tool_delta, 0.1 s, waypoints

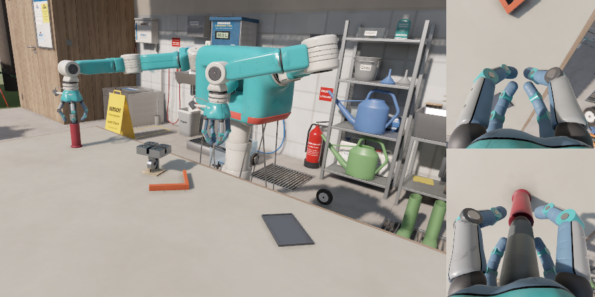R -638 341 1354, 1 100 -2, 90 0 44, 55, tips 0 -34 123, 33 0 123, 0 35 123, -35 0 123. L -7 291 967, 0 100 0, -38 0 92, 16, tips 0 15 123, 15 0 123, 0 -15 123, -15 0 123. Base. Camera 470, 2 31 95, 100 -6 0

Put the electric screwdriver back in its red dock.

R500500500499502500504t500498500i503500500m500502500r498500500 L500500500499500500499t500500500i500500500m500500500r500500500 B500500499
